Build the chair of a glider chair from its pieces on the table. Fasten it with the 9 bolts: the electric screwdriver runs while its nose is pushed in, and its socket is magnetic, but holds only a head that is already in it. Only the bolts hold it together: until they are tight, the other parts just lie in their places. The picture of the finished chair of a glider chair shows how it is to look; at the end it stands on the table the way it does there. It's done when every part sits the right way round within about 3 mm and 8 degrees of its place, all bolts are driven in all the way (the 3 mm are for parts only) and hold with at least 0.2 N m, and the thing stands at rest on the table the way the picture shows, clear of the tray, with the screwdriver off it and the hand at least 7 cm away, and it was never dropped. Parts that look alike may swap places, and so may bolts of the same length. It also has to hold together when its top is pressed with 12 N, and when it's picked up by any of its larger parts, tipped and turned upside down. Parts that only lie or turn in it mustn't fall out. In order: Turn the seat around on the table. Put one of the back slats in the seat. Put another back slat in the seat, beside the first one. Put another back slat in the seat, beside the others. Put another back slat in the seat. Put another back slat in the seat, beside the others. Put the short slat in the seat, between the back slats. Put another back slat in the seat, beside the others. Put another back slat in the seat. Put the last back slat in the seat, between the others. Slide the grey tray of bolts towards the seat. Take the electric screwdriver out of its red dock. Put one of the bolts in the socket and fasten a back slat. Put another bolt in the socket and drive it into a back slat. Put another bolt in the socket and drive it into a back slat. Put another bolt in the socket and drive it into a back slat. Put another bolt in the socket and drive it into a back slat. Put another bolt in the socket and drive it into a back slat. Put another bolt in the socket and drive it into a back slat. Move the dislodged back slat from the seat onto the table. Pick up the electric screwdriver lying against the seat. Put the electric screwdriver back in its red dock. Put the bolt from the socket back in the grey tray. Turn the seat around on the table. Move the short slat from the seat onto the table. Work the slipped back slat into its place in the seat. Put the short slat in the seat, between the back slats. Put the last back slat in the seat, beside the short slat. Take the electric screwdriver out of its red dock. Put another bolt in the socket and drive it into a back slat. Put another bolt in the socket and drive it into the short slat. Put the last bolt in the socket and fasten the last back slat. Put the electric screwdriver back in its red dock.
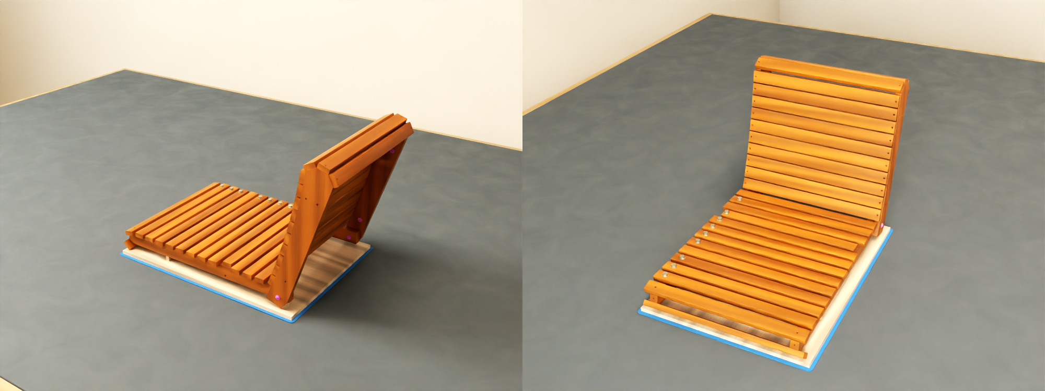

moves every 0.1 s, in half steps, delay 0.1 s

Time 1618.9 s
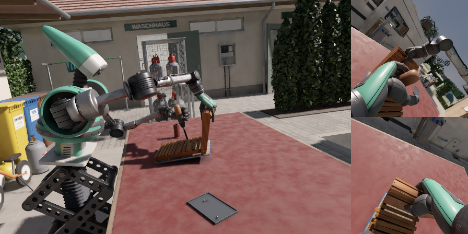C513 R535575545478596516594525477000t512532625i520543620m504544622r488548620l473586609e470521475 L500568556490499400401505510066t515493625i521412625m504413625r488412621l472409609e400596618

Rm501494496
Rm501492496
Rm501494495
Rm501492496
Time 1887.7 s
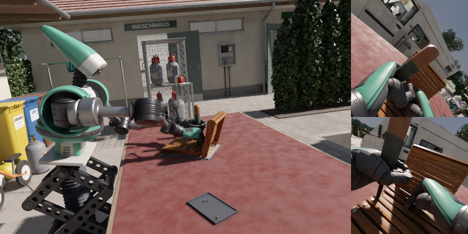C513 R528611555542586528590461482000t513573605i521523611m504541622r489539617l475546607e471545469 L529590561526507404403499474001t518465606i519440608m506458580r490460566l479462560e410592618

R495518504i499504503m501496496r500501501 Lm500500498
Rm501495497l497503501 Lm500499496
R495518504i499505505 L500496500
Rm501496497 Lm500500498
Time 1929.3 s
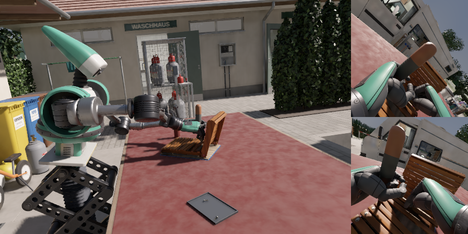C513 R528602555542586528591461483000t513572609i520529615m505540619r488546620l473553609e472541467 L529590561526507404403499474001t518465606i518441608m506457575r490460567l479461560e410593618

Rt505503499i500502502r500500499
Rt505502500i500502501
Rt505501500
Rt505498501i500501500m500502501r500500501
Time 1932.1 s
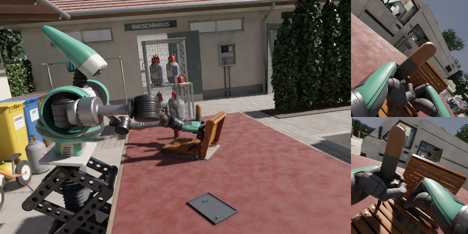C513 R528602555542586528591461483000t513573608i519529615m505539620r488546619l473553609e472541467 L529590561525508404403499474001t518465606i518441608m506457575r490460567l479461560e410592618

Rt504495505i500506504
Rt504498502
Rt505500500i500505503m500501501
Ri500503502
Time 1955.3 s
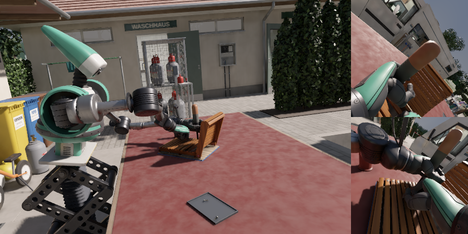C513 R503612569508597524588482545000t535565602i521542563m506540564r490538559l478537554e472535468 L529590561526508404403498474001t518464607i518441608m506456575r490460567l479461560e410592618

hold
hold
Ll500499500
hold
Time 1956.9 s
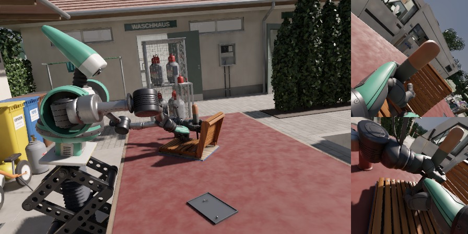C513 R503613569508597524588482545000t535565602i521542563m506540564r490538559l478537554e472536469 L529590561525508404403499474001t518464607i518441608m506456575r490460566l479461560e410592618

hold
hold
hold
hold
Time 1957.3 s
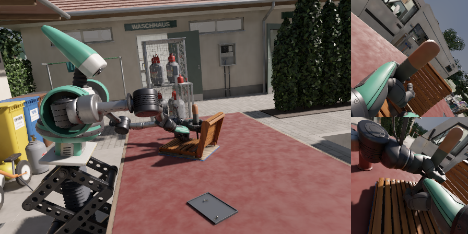C513 R503613569508597524588482545000t535565602i521542563m506540564r490538559l478537554e472536469 L529590561525508404403498474001t518464607i518441608m506456575r490460566l479461560e410592618

Lr499499499
Ll500499500
hold
R498500499
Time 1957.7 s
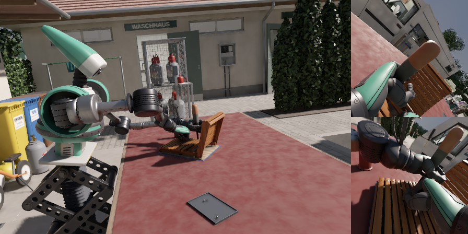C513 R503613569508597524588482545000t535565602i521542563m506540564r490538559l478537554e472536469 L529590561525508404403499474001t518464607i518441608m506456575r490460566l479461560e410592618

R498502499
hold
R500502500
R500502500
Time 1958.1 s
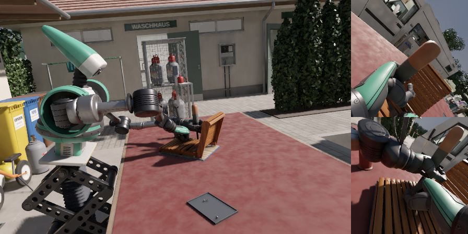C513 R503613569508597524588482545000t535565602i521542563m506540564r490538559l478537554e472536468 L529590561525508404403498474001t518464607i518441608m506456575r490460566l479461560e410592618

Lr501500500
hold
hold
hold
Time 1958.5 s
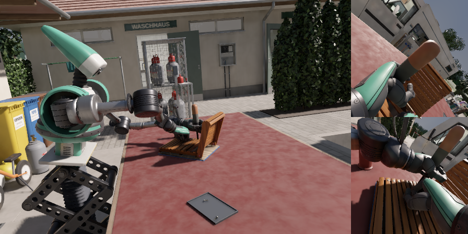C513 R503614569508597524588482545000t535565602i521542563m506540564r490538559l478537554e472537469 L529590561526508404403499474001t518464607i518441608m506456575r490461567l479462560e410592618

Lr499499499
hold
Ll501499499
hold
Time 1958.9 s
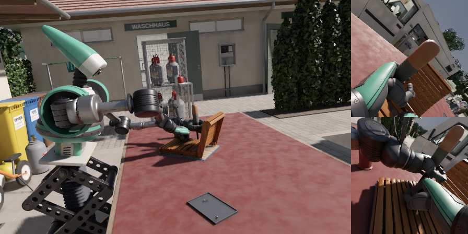C513 R503614569508597524588482545000t535565602i521542563m506540564r490538559l478537554e472537469 L529590561526508404403498474001t518464607i518441608m506456575r490460566l479461560e410592618

hold
hold
Ll500498499
hold
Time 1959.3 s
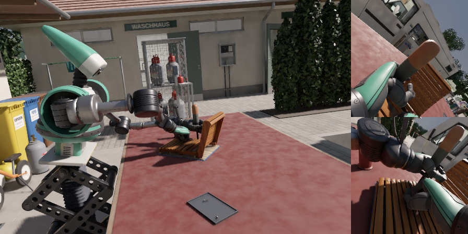C513 R503614569508597524588482545000t535565602i521542563m506540564r490538559l478537554e472537469 L529590561525508404403499474001t518464607i518441608m506456575r490460567l480461560e410592618

R498500499
hold
R500502500
R500504500
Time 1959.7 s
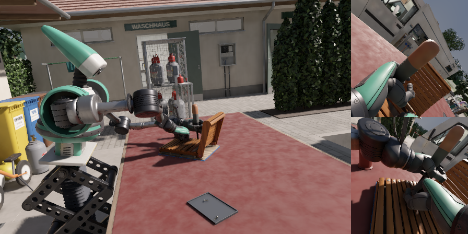C513 R503614569508597524588482545000t535565602i521542563m506540564r490538559l478537554e472537468 L529590561526508404403499474001t518464607i518441608m506456575r490460566l479461559e410592618

Lr500499499l500499500
hold
hold
hold
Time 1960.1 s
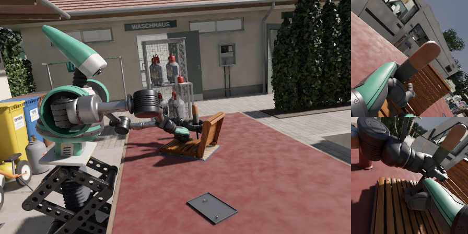C513 R503614569508597524588482545000t535565602i521542563m506540564r490538559l478537554e472537469 L529590561525507404403498474001t518464607i518441608m506456575r490460567l479462560e410592618

hold
hold
hold
hold
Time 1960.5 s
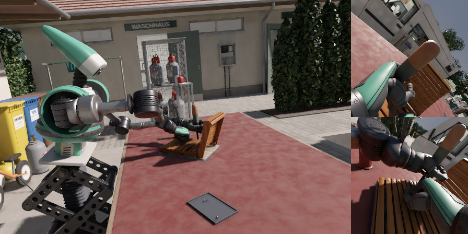C513 R503614569508597524588482545000t535565602i521542563m506540564r490538559l478537554e472537469 L529590561525508404403499474001t518464607i518441608m506456575r490460566l479461560e410592618

hold
Ll500499499
hold
hold
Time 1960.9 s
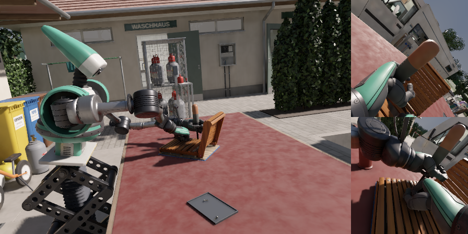C513 R503614569508597524588482545000t535565602i521542563m506540564r490538559l478537554e472537469 L529590561525508404403499474001t518464607i518441608m506456575r490460567l479461560e410592618

hold
hold
R500502500
hold
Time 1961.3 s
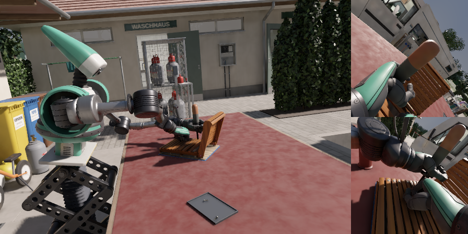C513 R503614569508597524588482545000t535565602i521542563m506540564r490538559l478537554e472537469 L529590561525508404403499474001t518464607i518441608m506456575r490460566l479461559e410592618

R498504499 Ll500499500
hold
hold
hold
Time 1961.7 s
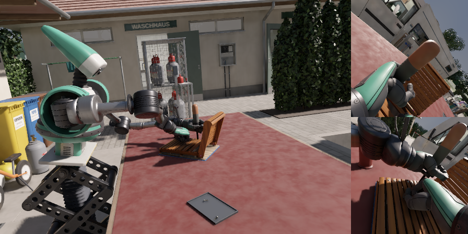C513 R503615569508597524588482545000t535565602i521542563m506540564r490538559l478537554e472538469 L529590561525507404403498475001t518464607i518441608m506456575r490460566l479462560e410592618

hold
hold
hold
hold
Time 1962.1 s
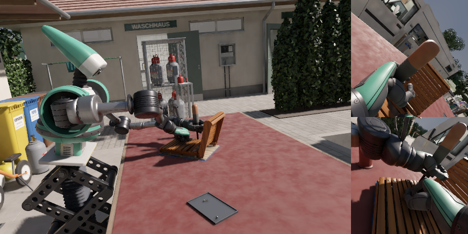C513 R503615569508597524588482545000t535565602i521542563m506540564r490538559l478537554e472538469 L529590561526508404403499474001t518464607i518441608m506456575r490460566l479461560e410592618

hold
hold
Ll500498499
hold
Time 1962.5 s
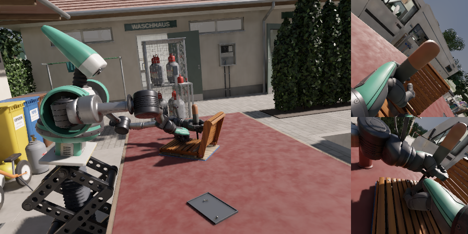C513 R503615569508597524588482545000t535565602i521542563m506540564r490538559l478537554e472538469 L529590561526508404403499474001t518464607i518441608m506456575r490460567l479462560e410592618

hold
hold
R500500500
R500502500
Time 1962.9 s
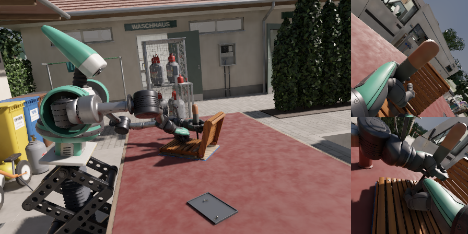C513 R503615569508597524588482545000t535565602i521542563m506540564r490538559l478537554e472538469 L529590561525507404403498474001t518464607i518441608m506456575r490460567l479461560e410592618

hold
R500504500
hold
hold
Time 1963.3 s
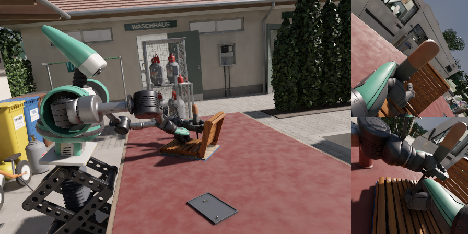C513 R503615569508597524588482545000t535566601i521542563m506540564r490538559l478537554e472538469 L529590561525508404403499474001t518464607i518441608m506456575r490460566l479461560e410592618

hold
Rt499499500
Lm500501497r500499499l501497499
Lm500500496r500499497l501496498
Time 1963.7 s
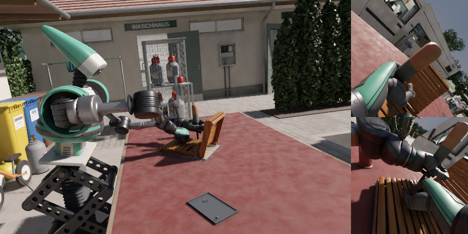C513 R503615569508597524588482545000t536565602i521542563m505540564r491538559l478537554e472538469 L529590561525506403403496475002t518464607i519439608m506456578r490461569l478465562e410592618

Lm500500498r500499498l501498500
Rt499501501 Lm500500498r500500498
Lm500500497r500499498l500497497
Ll500497497
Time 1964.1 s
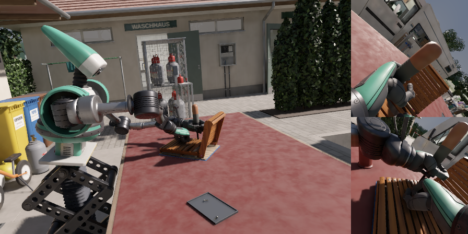C513 R503615569508597524588482545000t535565601i521542563m506540564r490538559l478537554e472538469 L529590561525506403403497474001t518464607i518440608m506457577r490461568l479464563e410592618

hold
Lm500500498l501498500
Lm500499497l501497498
hold
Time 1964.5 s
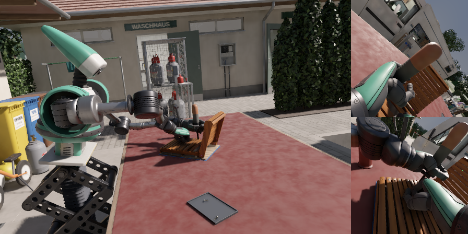C513 R503615569508597524588482544000t535565602i521542563m506540564r490538559l478537554e472538469 L529590561525506403403497474001t518464607i519440608m506457577r491461568l479464562e410592618

Ll500497498
hold
Rt498501500
hold
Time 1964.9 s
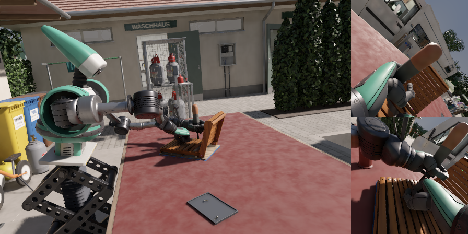C513 R503615569508597524588482545000t535565602i521543563m505540564r490538559l478537554e472538469 L529590561525505403403497474001t518464607i519440608m506457577r491461568l478463562e410592617

Lm500500498l501499499
Lm500500498l501498498
Lm500500497
hold
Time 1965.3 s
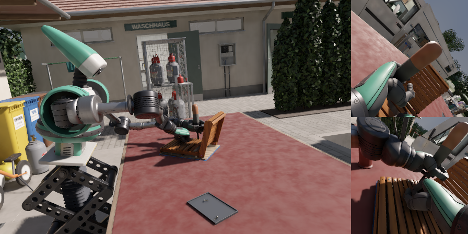C513 R503615569508597524588482544000t535565602i521543563m506540564r490538559l478537554e472538469 L529590561525506403403498475001t518464607i519440608m506457578r491461568l479464563e410592617

hold
Lr499499499l500499500
Lr499499499l500498499
hold
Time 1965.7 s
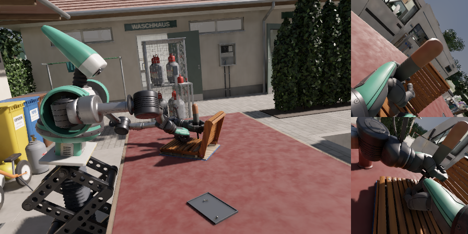C513 R504615569508597524588482544000t535566601i521543563m506540564r490538559l478537554e472538469 L529591561526507404403498474000t518464607i518441608m507457575r491461567l480463561e410592617

R497504501t499500501
Ll500499500
Ll500498498
Ll500497498
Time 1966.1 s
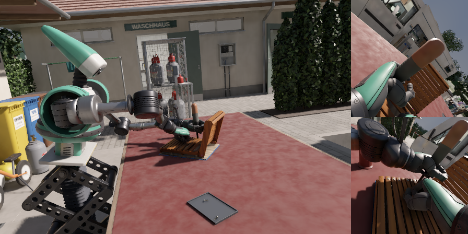C513 R503615569508597524588482545000t535565601i521543563m505540564r490538559l478537554e472538468 L529591561526506403403499474000t518464607i519441608m507457574r490461568l479464562e410593617

Ll500497498
hold
Ll500497498
Ll501498500
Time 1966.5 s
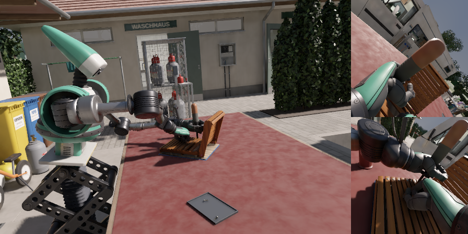C513 R503615569508597524588482545000t535565601i521543563m506540564r490538559l478537554e472538468 L529591561525506403403499475000t518464607i518441608m507457574r490461568l479464561e410593617

Ll500498498
hold
hold
Ll500497498
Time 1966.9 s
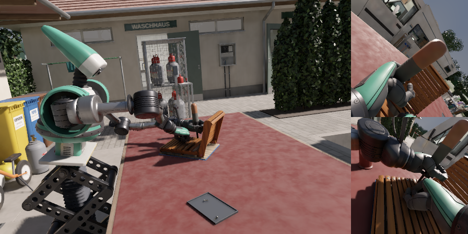C513 R503615569508597524588482545000t535565601i521543563m506540564r490538559l478537554e472538468 L529591561525506403403499475000t518464607i518441608m507457574r490461568l479464562e410593617

hold
hold
hold
Rt498500502
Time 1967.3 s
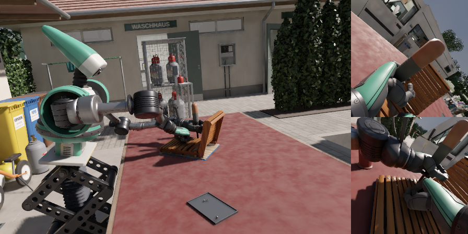C513 R503615569508597524588482545000t535566601i521543563m506540564r490538559l478537554e472538468 L529590561525506403403498475000t518464607i518441608m507457574r490460568l478463561e410593617

Rt498500502
Ll501499500
hold
Ll500497498
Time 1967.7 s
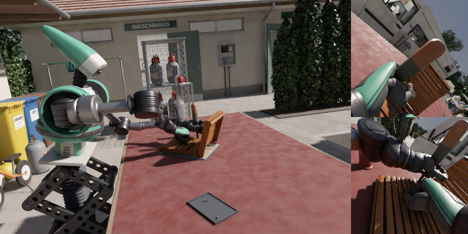C513 R503615569508597524588482545000t535565602i521543563m505540564r490538559l478537554e472538468 L529590561525506403403499475000t518464607i518441608m507457574r490461568l479464562e410593617

Ll500498498
Rt499500500
hold
Ll500497498
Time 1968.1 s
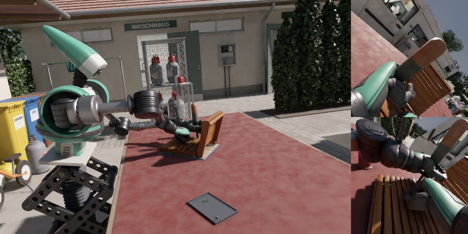C513 R504615569508597524588482544000t534566601i521543563m506540564r490538559l478537555e472538468 L529590561525506403403499474000t518464607i518441608m507457574r490460568l479463561e410593617

hold
hold
Rt499500501
Ll501499500
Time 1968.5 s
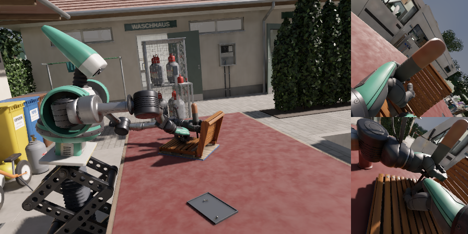C513 R504615569508597525588482544000t535565601i521542563m506540564r490538559l478537554e472538468 L529590561525506403403499475000t518464607i518441608m507457574r490461568l479463561e410593617

hold
hold
Ll500498498
Ll500497498
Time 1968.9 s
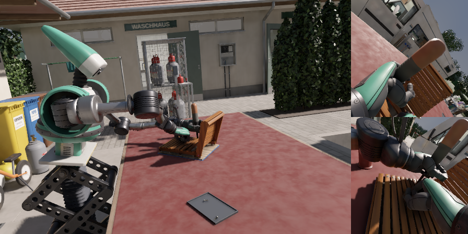C513 R503615569507597524588482545000t535565601i521543563m505540564r490538559l478537554e472538468 L529591561525506403403499475000t518464607i519441608m507457574r490461568l479464562e410593617

hold
hold
hold
hold
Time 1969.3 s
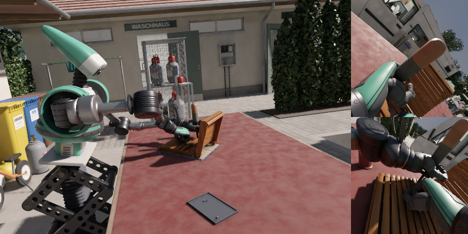C513 R503615569507597524588482545000t535565601i521543563m506540564r490538559l478537554e472538468 L529590561525506403403499474000t518464607i518441608m507457574r490461568l479463561e410593617

hold
hold
Ll500499500
hold
